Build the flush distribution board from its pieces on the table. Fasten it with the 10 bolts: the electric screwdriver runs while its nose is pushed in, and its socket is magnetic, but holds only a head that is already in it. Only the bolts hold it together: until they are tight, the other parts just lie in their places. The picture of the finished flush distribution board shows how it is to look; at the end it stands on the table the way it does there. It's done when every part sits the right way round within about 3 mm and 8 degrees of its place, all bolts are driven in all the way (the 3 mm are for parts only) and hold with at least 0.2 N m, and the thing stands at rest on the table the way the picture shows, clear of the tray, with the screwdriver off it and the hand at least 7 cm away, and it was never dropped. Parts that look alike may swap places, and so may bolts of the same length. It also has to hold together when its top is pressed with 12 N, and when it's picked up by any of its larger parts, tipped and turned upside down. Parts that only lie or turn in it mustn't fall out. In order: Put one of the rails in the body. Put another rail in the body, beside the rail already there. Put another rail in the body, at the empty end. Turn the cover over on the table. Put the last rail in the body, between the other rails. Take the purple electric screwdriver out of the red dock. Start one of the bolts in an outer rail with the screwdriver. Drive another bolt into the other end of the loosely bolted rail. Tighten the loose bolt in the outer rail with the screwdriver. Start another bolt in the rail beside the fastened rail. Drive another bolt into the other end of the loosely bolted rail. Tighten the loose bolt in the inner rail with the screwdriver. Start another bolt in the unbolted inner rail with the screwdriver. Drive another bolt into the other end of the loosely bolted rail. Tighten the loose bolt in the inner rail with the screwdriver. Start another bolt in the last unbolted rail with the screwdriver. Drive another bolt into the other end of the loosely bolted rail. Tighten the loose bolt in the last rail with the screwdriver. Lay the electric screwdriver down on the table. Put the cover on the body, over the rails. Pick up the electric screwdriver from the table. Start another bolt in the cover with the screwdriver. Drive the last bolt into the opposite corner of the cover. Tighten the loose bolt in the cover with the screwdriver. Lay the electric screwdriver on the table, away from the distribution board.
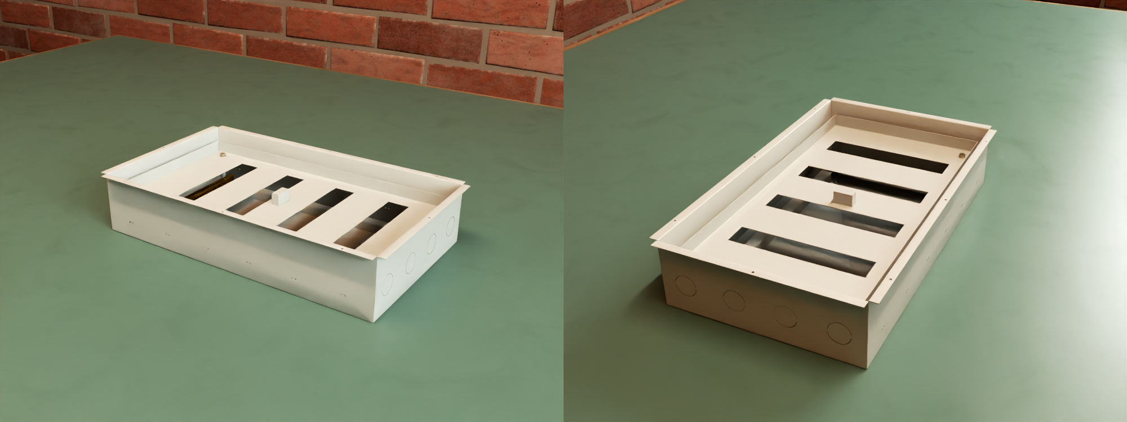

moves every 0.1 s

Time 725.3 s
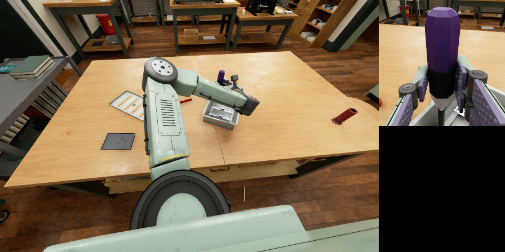C553 R544609406472523593596500528030e478559339 E492554

hold
hold
R500499500
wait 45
R500498500
R500491500
R500481500
R499468499499500500500
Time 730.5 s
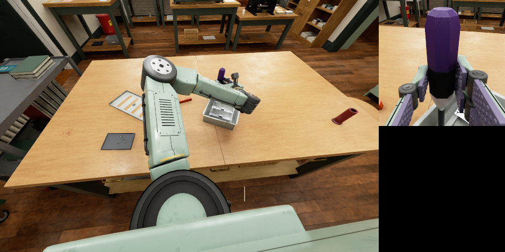C553 R544605406472523593596500528030e477557338 E492554

R496460499499499500500e494475491
R483465496497494499500
R469480491494488498500
R456494486492484496500
R450501483491482495500
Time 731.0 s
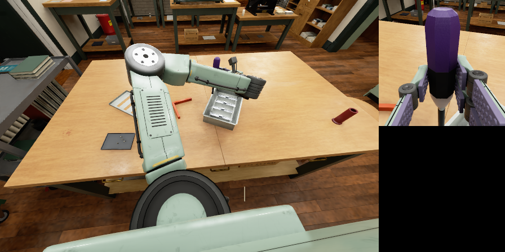C553 R532592402461532586591500542030e470549334 E492554

R445504482490480495500e474501490
R443505482490480494500
R440506481491479493500
R441507481491480492500e470493482
R440508478492480492500e469489477
